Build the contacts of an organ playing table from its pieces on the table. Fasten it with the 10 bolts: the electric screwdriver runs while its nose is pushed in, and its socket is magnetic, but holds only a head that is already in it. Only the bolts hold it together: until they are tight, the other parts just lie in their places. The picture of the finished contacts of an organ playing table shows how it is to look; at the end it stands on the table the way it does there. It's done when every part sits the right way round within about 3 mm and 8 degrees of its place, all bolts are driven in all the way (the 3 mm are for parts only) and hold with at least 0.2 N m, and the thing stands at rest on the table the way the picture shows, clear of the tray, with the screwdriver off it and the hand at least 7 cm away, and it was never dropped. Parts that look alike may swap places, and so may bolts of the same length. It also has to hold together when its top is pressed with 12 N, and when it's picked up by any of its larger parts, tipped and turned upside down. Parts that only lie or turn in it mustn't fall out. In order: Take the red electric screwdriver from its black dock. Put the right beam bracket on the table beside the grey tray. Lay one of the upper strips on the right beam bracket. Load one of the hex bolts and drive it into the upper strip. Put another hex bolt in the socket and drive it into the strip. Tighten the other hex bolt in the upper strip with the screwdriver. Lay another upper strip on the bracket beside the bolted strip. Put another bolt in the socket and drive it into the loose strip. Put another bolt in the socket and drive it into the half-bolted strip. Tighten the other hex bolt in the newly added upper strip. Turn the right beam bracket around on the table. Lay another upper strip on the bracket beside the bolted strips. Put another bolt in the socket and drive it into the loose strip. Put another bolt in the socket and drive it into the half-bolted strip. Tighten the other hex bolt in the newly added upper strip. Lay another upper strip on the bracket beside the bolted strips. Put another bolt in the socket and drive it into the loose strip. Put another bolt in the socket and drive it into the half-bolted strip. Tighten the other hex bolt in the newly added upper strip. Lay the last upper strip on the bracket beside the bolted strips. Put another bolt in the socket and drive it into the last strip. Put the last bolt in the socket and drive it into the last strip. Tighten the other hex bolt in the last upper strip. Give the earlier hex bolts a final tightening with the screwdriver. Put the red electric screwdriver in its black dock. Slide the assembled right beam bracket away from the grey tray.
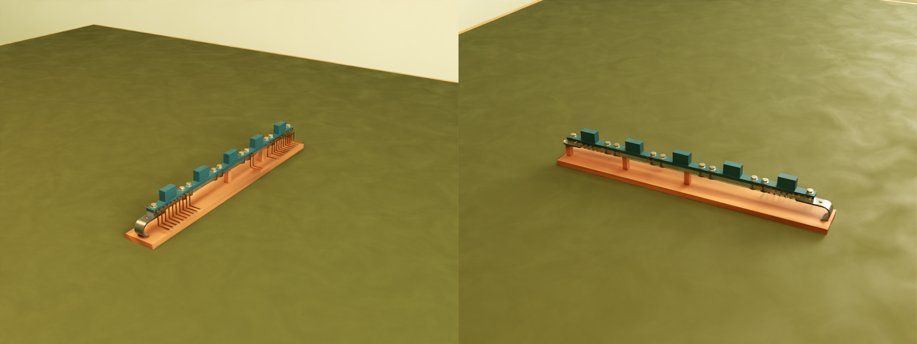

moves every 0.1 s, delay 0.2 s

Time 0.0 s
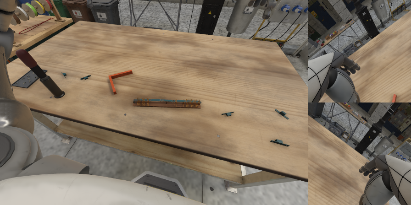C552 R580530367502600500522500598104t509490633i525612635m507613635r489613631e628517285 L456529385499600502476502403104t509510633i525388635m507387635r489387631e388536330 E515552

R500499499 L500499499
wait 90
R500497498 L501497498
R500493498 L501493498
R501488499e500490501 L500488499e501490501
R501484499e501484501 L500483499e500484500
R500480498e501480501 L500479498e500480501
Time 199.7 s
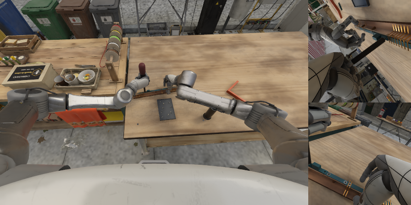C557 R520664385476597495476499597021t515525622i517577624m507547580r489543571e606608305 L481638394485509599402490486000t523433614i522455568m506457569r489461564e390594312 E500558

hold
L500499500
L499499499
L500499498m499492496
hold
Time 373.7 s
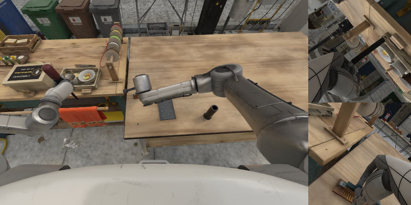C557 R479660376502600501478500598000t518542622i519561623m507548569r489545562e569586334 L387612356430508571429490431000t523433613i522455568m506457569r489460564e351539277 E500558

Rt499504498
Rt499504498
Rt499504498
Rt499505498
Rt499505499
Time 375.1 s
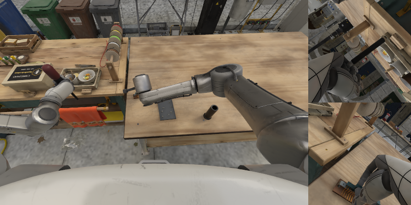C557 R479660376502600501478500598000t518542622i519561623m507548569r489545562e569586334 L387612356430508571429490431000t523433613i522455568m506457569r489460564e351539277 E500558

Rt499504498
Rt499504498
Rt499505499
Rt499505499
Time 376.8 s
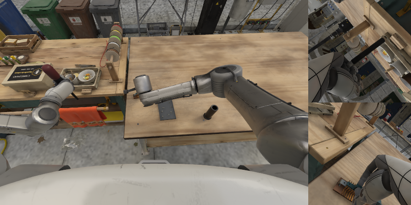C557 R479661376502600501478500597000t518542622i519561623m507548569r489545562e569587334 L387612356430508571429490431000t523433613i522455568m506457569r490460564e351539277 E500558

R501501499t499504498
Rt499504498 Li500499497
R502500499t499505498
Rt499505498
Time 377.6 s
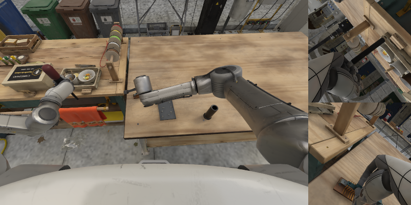C557 R479662376502600501478500597000t518542621i519561623m507548569r489545562e569588333 L387612356430508571429490431000t523433614i523454568m506456569r490459563e351539277 E500558

hold
Rt500503499 Lm500494497r499495497
Rt500504499 Lt501497498i500501499
Rt500504499
Rt500504499i501496499 Lr499495498
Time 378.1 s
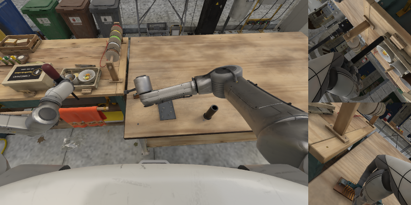C557 R479662376502600501478500597000t518542622i519561623m507548569r489545562e570588333 L387612356430508571429490431000t524431612i523454567m506456568r489458561e351539277 E500558

Li499501500m500494498
Ri501495498 Lr499496498
hold
hold
Li500501500m500495498
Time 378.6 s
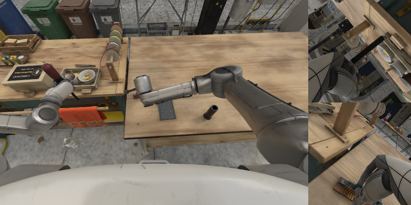C557 R479662376502600501478500597000t518542622i519560623m507548569r489545562e570587333 L387612356430508571429490431000t524431612i522454568m506456568r489458562e351539277 E500558

hold
Lr500497498
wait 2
Li500501501r500498499
hold
Lm500496499
hold
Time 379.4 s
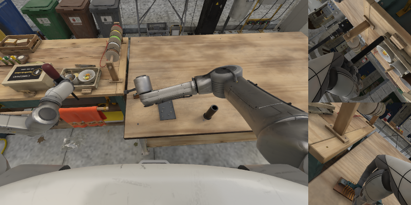C557 R479662376502600501478500597000t518542622i519560623m507548569r489545562e570587333 L387612356430508571429490431000t524431612i522455568m506456568r489458562e351539277 E500558

Lr499499499
hold
hold
hold
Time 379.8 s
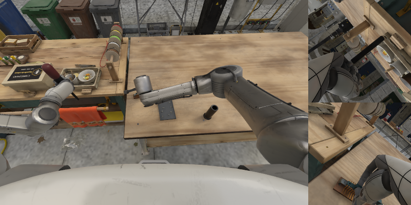C557 R479662376502600501478500597000t518542622i519560623m507548569r489545562e569587333 L387612356430508571429490431000t524431612i522455568m506456569r489458563e351539277 E500558

hold
hold
Lm500497498
hold
Lr500499499
hold
hold
Lr501499498
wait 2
Lm499497498r500500499
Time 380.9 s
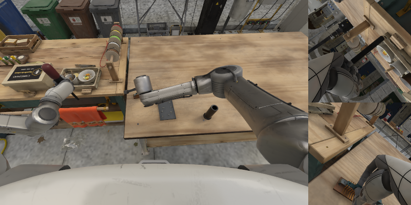C557 R479662376502600501478500597000t518542622i519560623m507548569r489545562e569587333 L387612356430508571429490431000t524431612i522455568m506456569r490459563e351539277 E500558

hold
Ri501496498
Rt501505498 Lr499499499
hold
Rt500504499i500497499 Li500501501
Rt500501500i500499500 Lm500496498
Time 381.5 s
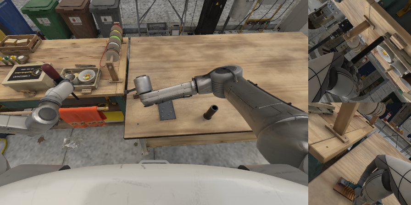C557 R479662376502600501478500597000t518542622i520560623m507548569r489545562e569587333 L387612356430508571429490431000t524431612i522455568m505457569r490460563e351539277 E500558

Rt500499500i500501500
R501500499
Rt500498500i500501500 Lm501496498
Ri500501500
Ri500501500
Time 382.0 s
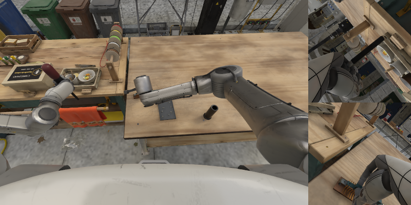C557 R479662376502600501478500597000t518541622i520561623m507548569r489545562e569588333 L387612356430508571429490431000t523431612i522455568m505457569r489460563e351539277 E500558

Rt499495500i499505500m500500502r500499502 Li499501501r500499500
Rt499494500m500499506r500499505
Rm500500507r500499506
Rm499500507r500499506
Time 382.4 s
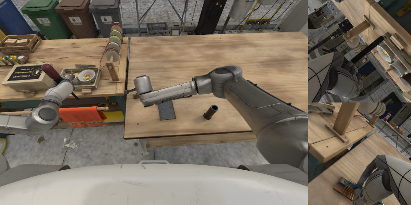C557 R479662375502600501478500597001t518538622i519564623m507548570r489545563e569588333 L387612356430508571429490431000t523431612i522455568m506457569r489459563e351539277 E500558

Rm499500505r500499505
Rm500500502 Lr500499499
R501497499m500500502 Lm499497499
R501494499r500500501
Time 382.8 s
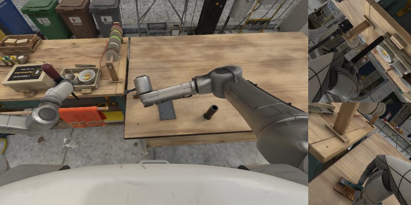C557 R479662375502600501478500597006t517535622i519567624m506547579r489543570e569588333 L387612356430508571429490431000t523431612i522455568m506456569r489459564e351539277 E500558

R501491499e500492503 Li500500501
R501488499 Lm500497498
R501487499
R501489499
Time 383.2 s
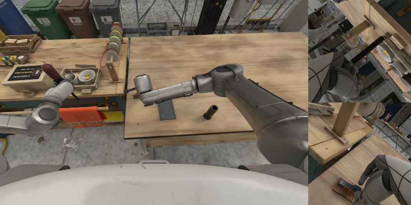C557 R479659375502600501477500597006t517535622i519567624m507547580r489543571e570586334 L387612356430508571429490431000t523431612i522455568m505457569r489459564e351539277 E500558

R500493499
Li501501501r500499498
hold
hold
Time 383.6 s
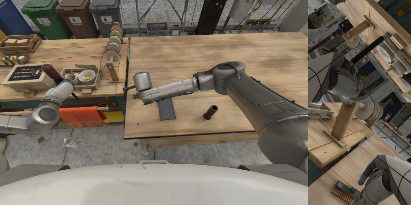C557 R479656375502600501478500597006t517535622i519567624m507547580r489543571e570584335 L387612356430508571429490431000t524431612i522455568m506457569r489459564e351539277 E500558

hold
hold
hold
Li499501500
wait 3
Lr500499499
hold
hold
Li500500501
hold
hold
Lr499499500
hold
hold
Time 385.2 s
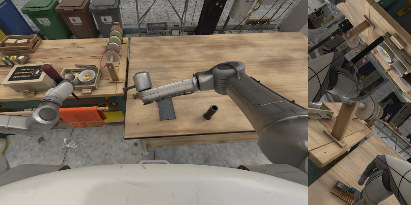C557 R479656375502600501478500597006t517535622i519567624m507547580r489543571e570584335 L387612356430508571429490431000t524431612i522455568m506457569r490459563e351539277 E500558

hold
Li499501501m501496498
Lr500499499
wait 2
Lm500497498
Lr500499498
Li500501500
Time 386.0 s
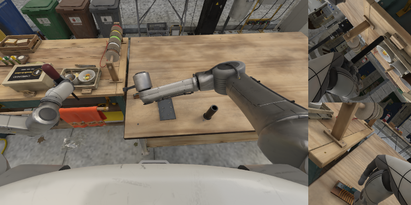C557 R479656375502600501478500597006t517535622i519567624m507547580r489543571e570584335 L387612356430508571429490431000t524431612i522455569m507456569r489459564e351539277 E500558

Lm499497498
hold
hold
hold
Li500500501
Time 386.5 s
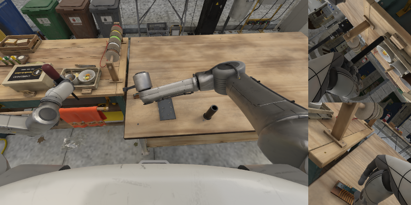C557 R479656375502600501478500597006t517535622i519567624m507547580r489543571e570584335 L387612356430508571429490431000t523431612i522455568m506457569r489459563e351539277 E500558

hold
hold
hold
hold
Lr500499499
Li501501500
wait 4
Li499500500m501497498
R503498499500499501500t500502500i500498500 L502497499
R510498497500498501500 L504493499
R519498494500496500500t500505498i500495498m500500498r500501498 L509489498r500499500
R532497489500493500500t501505498i501495498m500500496r500500497e534492497 L517486499500501499500i500501501
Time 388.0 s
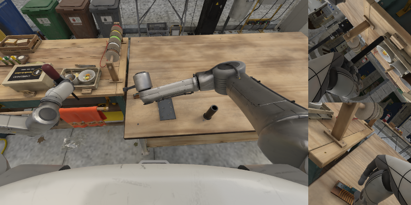C557 R479656375501600501477500597006t517535622i519567624m507547580r489543571e571584335 L387612356430508571429490431000t524431612i522455568m506457569r489459563e352539277 E500558

R545497486500491500500t500505499r500500497 L525485500
R552497485500490500500m500500497r500500497e553488489 L531489501499501497500m499497498
R554498484499491500500t500502500i500498500m500500497r500500497 L535496503498502494500
R553500484499491500500t499496501i499503502m500499504r500500503e552485482 L534503505497504490500
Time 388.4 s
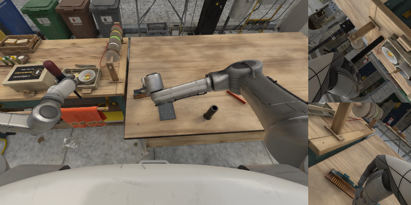C558 R490654370501600501468499595000t518540621i519562622m507547576r489544569e584580331 L392606354431508572428491431000t524431612i522455568m506457569r489459564e350537277 E500558

R552503485499490500500i499503502m500499504 L533508506495506487500r500499499
R550506486499491500500 L531511507494507485500
R545510487499492500500m500501502e538491477 L530513507494507484500e506503512
R532511490500494500500 L529515508493508484500
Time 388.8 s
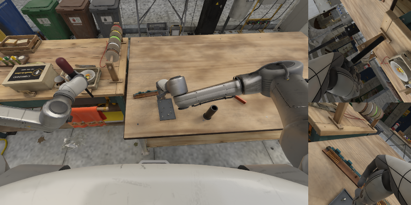C557 R514655366501600501455499589000t518539622i519563623m507546578r489543570e608576325 L408609359436520574424497435000t524431612i522455568m506457569r489459564e354543286 E500558

R519509494500496500500 L528516509492508485500i499501500
R509505497 L526517509492508485500
L525518508492507484500r500499498
L526518508491507485500e506506512
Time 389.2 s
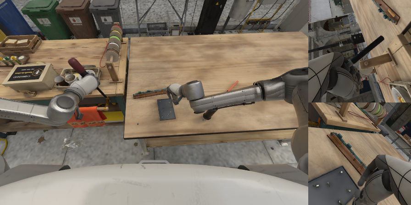C557 R528660362501600502447499584002t518537622i519564624m507547579r489544571e620574317 L421617363451541577418509443000t524431612i522455568m506457569r490459564e356545291 E500558

L527518508491507486500m500497499r499499498
L527518508491508486500
L526518507491507486500
R500499499 L525519506491507486500e508512512
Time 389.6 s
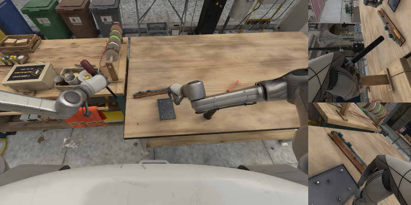C557 R529660361501600501446500584002t518537622i519564624m507547580r489544571e621574316 L434626366469558575416521450000t523431612i522455568m506457569r489459563e359547296 E500558

Re498497502 L525520506490507487500
L526519506490507487500
L526519506490507487500i500500501
L526522505489508488500r500498499
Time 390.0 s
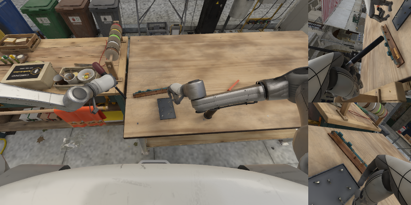C558 R530658355501600501446500584002t518537622i519564624m507547580r489544571e622571311 L447633363489572568416531455000t523431612i522455568m506457569r489459563e364550294 E500558

L525519505489507488500
L521517503490506489500m500497498
L519514501491506490500
L517514501492506493500i501501500e506556479
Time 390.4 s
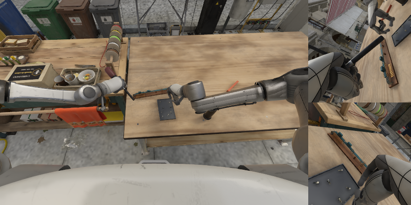C557 R529660361501600501446500584002t518537622i519564624m507547580r489544571e620573317 L459645371510582556418539458000t523431612i522455569m506457569r489459564e366564303 E500558

L513513502493504496500r501499498e511575464
L502509501495501497500e514573456
L497501497
L497499498r500499498
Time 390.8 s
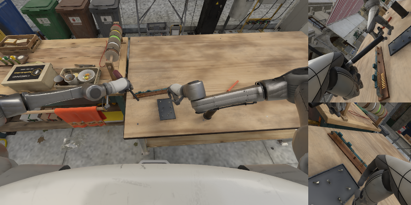C557 R529660361501600501446500584002t518537622i519564624m507547580r489544571e620573317 L467651372523587544419543459000t523431612i523455568m506457569r489459564e368587294 E500558

Li499501501
hold
hold
Lr499499499
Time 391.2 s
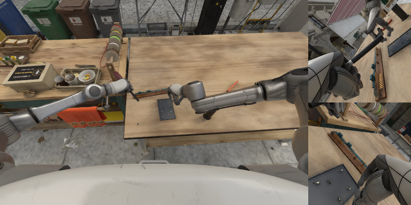C557 R529660361501600501446500584002t518537622i519564624m507547580r489544571e620574317 L466653372526587543420544459000t523431612i523455568m506457569r490459563e370597287 E500558

hold
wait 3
Lm501496497
hold
hold
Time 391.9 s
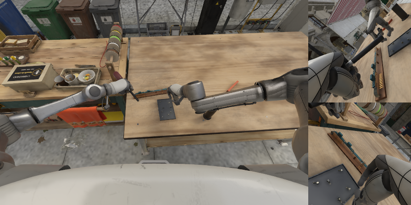C557 R529660361501600501446500584002t518537622i519564624m507547580r489544571e620573317 L466653372526587543420544459000t523431612i522455569m506457569r489459563e370597286 E500558

hold
hold
Li499500500m499496498r500498498
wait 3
Li501500500
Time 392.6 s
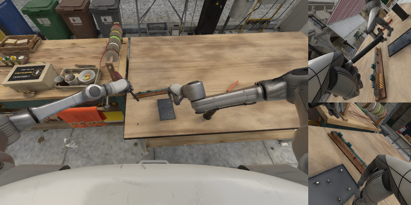C557 R529660361501600501446500584002t518537622i519564624m507547580r489544571e620573317 L466653372526587543420544459000t523431612i522455568m506456569r489459563e370597286 E500558

Lm500497498
hold
hold
hold
Lr500499499
Li500501500
hold
hold
hold
hold
Li499501500
hold
hold
hold
hold
Li500501501
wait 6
R499501499
R497504499 Lr499499498
R495508498
R494510497
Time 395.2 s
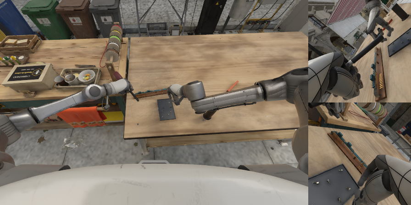C557 R529660361501600501446500584002t518537622i519564624m507547580r489544571e620574317 L466653372526587543420544459000t523431612i522455569m506457569r489459563e370597286 E500558

R494511498
R495510499
R496508498
R498506498 Lr500498498
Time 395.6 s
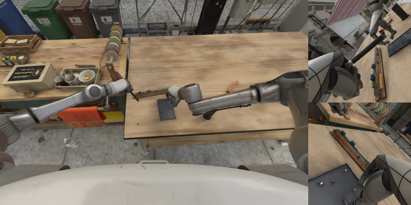C557 R526665361501600501446500584002t518537622i519564624m507547580r489544571e618578317 L466653372526587543420544459000t523431612i522455569m506457569r489460563e370597286 E500558

R499505499 Li500499500
R500504499500500501500
Lr501499499
R501500499 Li500501500
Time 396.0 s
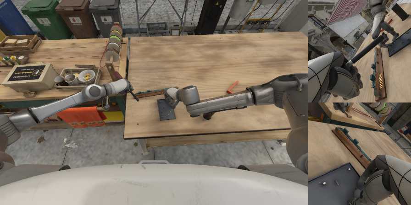C557 R525668361501600501446500584002t518537622i519564624m507547580r489544571e616581317 L466653372526587543420544459000t523431612i522455568m506457569r489459563e370597286 E500558

hold
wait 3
Lr499498499
R500500499
Rt500502500i500497500
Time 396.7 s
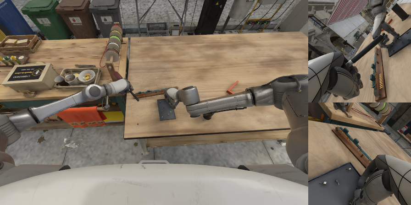C557 R525669361500600501446499584002t518537622i519564624m507547580r489544571e616582316 L466653372526587543420544459000t524431612i522455568m506457569r490459563e370597286 E500558

Rt500504500i500495500
Lm500497497r500499498
R501500499t501504500i501495500
Rt501504500i501496500
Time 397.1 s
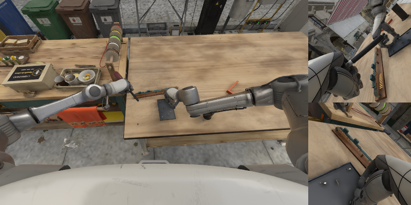C557 R525669361500600501446499584000t518539622i519562624m507547580r489544571e616582316 L466653372526587543420544459000t524431612i522455568m506457569r489459564e370597286 E500558

Rt501504500i501496500
Rt500501500i500499500
Rt500502499i500497499
Rt500506498i500494497m500500497r500500497 Li499501500
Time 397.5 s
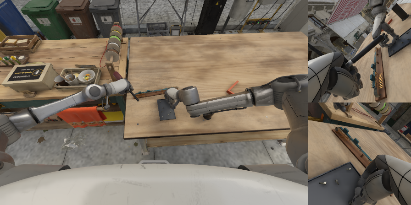C557 R525669361500600501446499584000t518543622i520557623m507547580r489544571e616582316 L466653372526587543420544459000t524431612i522455568m506457569r489459563e370597286 E500558

Ri501494497
Rm500500496r500500497 Lm500497498
Rt500506498m500500497r500500497
R500499499m500500497r500500497
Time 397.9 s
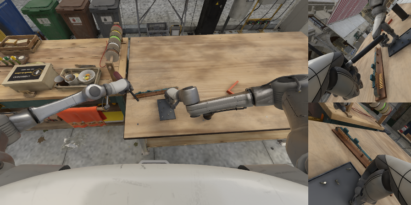C557 R525669361501600501446500584000t519544622i520556623m507547577r489544569e616582316 L466653372526587543420544459000t523431612i522455568m506457569r489459563e370597286 E500558

R500498499m500500497r500500497
R500496499m500500497r500501497
R501495499m500500497r500501497 Lm500496498
R501494499m500500497r500501497 Li500501500
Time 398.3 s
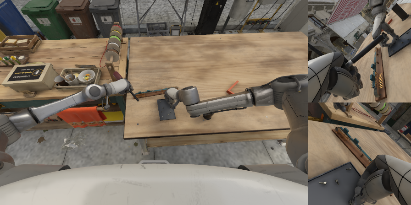C557 R525669361501600501446500584000t519544622i520556623m507547574r489544565e616582316 L466653372526587543420544459000t523432612i522455568m506457569r489459563e370597286 E500558

R500493499m500500497
R500493499m500501497r500501498
R501494499
R501496499m500501499r500502499 Li500501501
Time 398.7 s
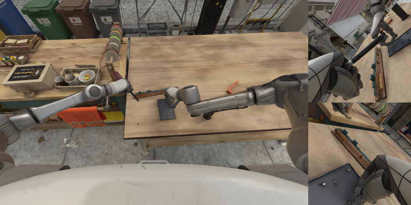C557 R525667361501600501446499584000t519544622i520556623m507547570r489545562e617580317 L466653372526587543420544459000t523432612i522455568m506457569r489459563e370597286 E500558

Rm500501499
hold
R500499499
hold
hold
